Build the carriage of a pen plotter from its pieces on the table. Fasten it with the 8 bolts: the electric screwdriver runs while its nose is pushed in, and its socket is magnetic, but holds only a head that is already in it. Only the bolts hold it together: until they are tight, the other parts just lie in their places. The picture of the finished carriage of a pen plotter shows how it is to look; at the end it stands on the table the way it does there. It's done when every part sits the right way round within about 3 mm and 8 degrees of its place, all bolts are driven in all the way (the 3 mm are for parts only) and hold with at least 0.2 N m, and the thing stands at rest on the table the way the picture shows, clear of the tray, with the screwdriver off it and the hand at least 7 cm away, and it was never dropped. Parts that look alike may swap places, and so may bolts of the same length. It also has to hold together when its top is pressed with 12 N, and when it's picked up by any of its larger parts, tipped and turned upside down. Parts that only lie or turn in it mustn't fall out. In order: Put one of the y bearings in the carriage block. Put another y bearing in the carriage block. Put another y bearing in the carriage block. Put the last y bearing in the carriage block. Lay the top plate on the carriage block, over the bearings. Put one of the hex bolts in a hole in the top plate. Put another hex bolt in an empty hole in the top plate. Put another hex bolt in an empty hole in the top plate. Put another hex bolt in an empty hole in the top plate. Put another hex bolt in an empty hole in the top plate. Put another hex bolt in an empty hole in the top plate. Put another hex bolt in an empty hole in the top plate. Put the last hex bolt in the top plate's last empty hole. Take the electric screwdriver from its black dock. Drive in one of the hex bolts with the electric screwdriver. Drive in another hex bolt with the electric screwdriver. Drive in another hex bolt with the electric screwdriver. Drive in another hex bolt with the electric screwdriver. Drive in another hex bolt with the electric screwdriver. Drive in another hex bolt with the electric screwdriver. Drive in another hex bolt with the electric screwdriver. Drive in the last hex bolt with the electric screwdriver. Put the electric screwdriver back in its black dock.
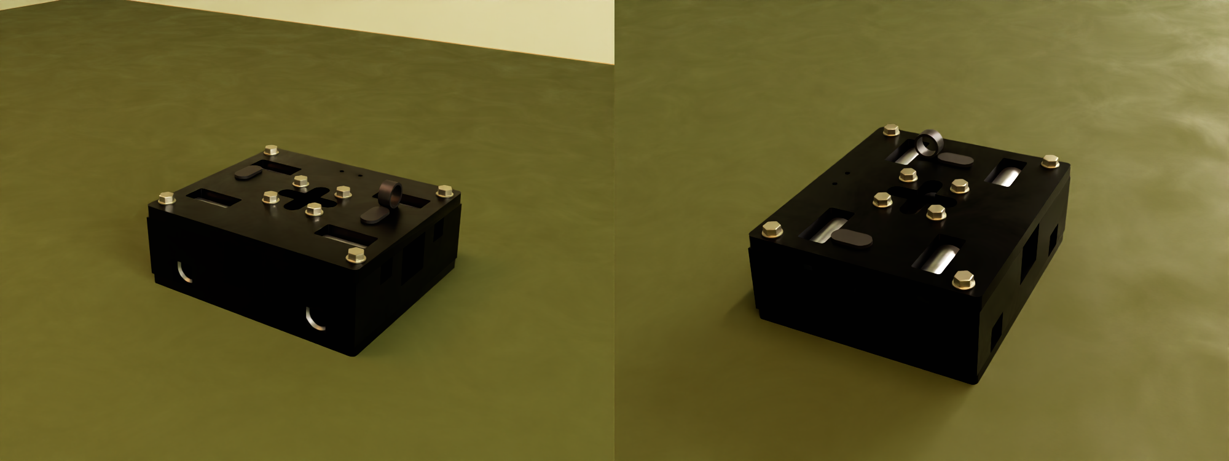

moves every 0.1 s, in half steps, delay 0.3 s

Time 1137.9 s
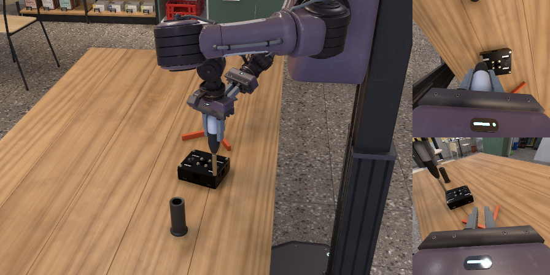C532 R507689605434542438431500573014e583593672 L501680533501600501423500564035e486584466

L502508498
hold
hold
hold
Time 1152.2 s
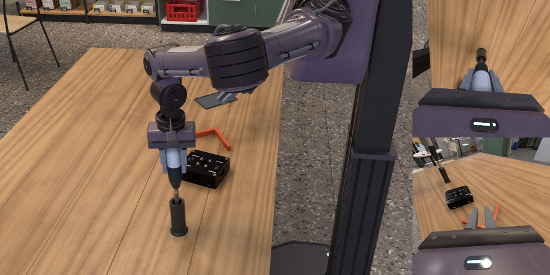C532 R507689605434542438431500573014e583593672 L477677488500600502400500499035e512576428

L502524498e493514505
L500514500
L502510500
L502504502
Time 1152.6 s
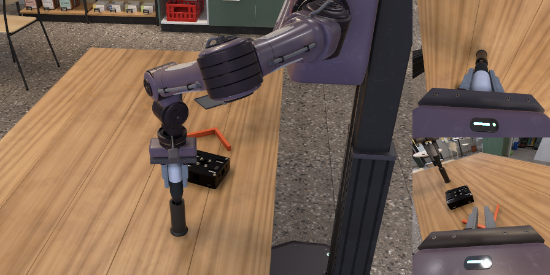C532 R507689605434542438432500573014e584593672 L477686487500600502400500499035e510581430

hold
L502500502
hold
hold
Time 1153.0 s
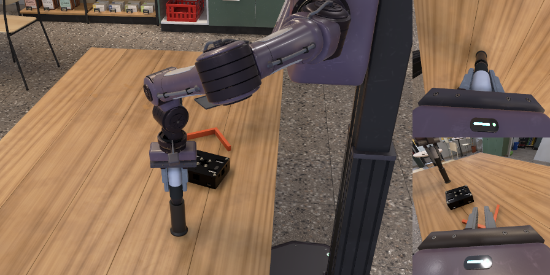C532 R507689605434542438431500573014e584594672 L477689487500600501400500499035e509582431

hold
hold
hold
hold
L502502502502500500515
L502502502502500500513
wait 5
L504494499
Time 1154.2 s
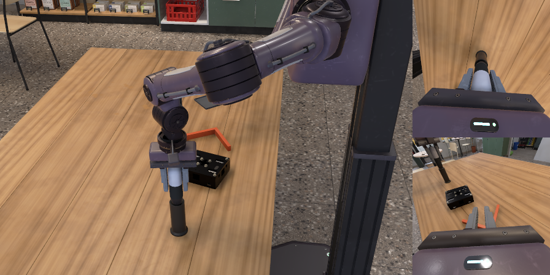C532 R507689605434542438431500573014e584594672 L477689488500600502400500499046e509583431

L502488500500500500505
L502472498
L502456498500500500507
L504440499
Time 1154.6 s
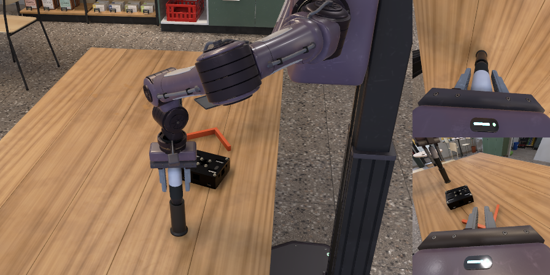C532 R507689605434542438431500573014e584594672 L477689488500600502400500499048e509583430

L504426499
L502424502
L502430500500500500500e509474496
L504446499
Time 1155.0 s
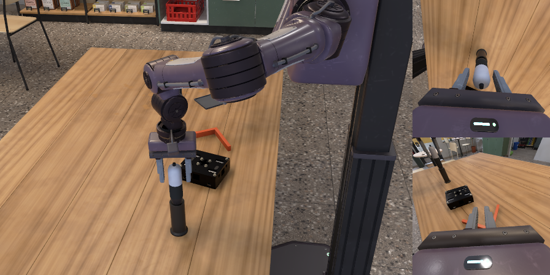C532 R507689605434542438431500573014e584594672 L477680488500600502400500499055e512580428

L504466499500500500504
L502484500
hold
hold
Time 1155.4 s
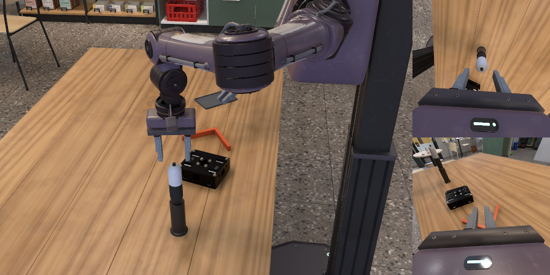C532 R507689605434542438431500573014e583593672 L477665488500600502400500499055e515575426

L502500498500500500497
hold
hold
hold
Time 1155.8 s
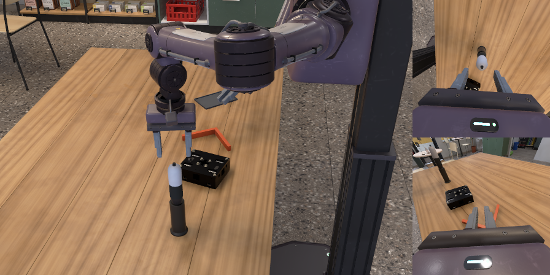C532 R507689605434542438431500573014e583594672 L477663488500600502400500499059e515575426

hold
hold
hold
hold
hold
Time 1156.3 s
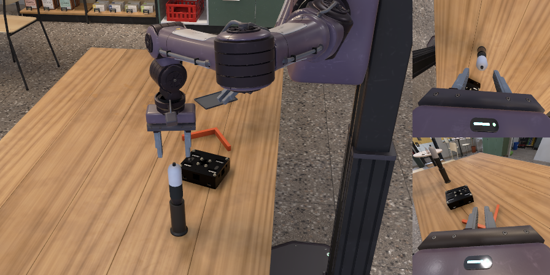C532 R507689605434542438431500573014e583593672 L477663488500600502400500499056e515575426

hold
hold
hold
hold
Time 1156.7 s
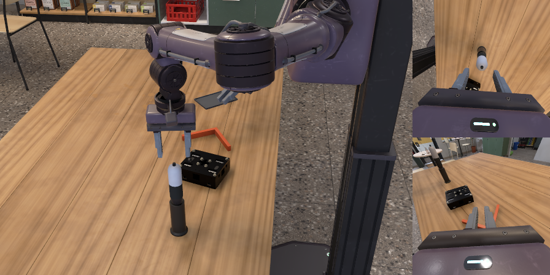C532 R507689605434542438431500573014e583593672 L477663488500600502400500499056e515575426

hold
hold
hold
hold
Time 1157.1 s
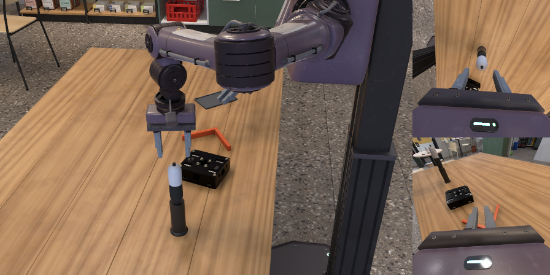C532 R507689605434542438431500573014e583593672 L477663488500600502400500499056e515575426

done
